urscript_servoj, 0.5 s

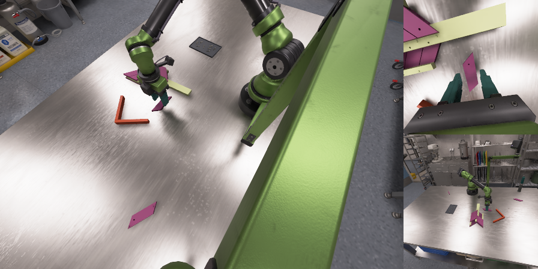R joints 14 53 64 106 -75 70 -35, 350 222 792, 0 0 -100, -100 0 0, 42. Camera 11 450 1282, 21 -34 -92, -85 -52 0
servoj([0.2451, 0.9272, 1.1217, 1.8578, -1.3175, 1.2270, -0.6069])
rq_move(140)

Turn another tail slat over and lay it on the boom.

servoj([0.2317, 0.9478, 1.0980, 1.8594, -1.3321, 1.2031, -0.5866])
